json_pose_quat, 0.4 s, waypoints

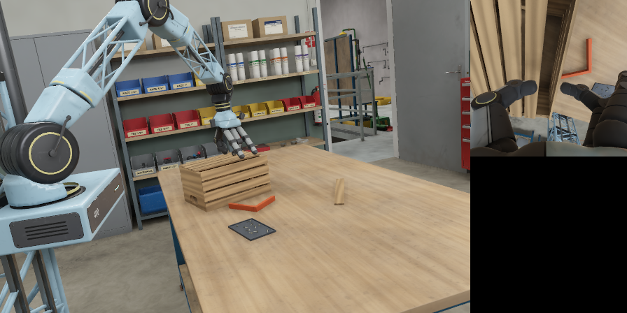R 517 609 957, 1 1 -100, 52 -86 0, 40, tips 0 -33 158, 30 125 157, 0 31 161, -30 123 159. Base. Camera 447 -872 1250, 6 98 -20, 99 -9 -13
{"arm": {"position": [0.517, 0.609, 0.957], "rotation": [0.003, -0.963, -0.269, -0.006], "gripper": 0.040, "thumb": [0.000, -0.033, 0.158], "index": [0.030, 0.125, 0.157], "middle": [0.000, 0.031, 0.161], "ring": [-0.030, 0.123, 0.159]}, "base": [0.000, 0.000, 0.000]}

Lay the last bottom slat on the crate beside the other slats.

{"arm": {"position": [0.653, 0.523, 0.926], "rotation": [-0.002, -0.923, -0.384, -0.001], "gripper": 0.041, "index": [0.030, 0.124, 0.157], "middle": [0.000, 0.031, 0.160], "ring": [-0.030, 0.125, 0.157]}}
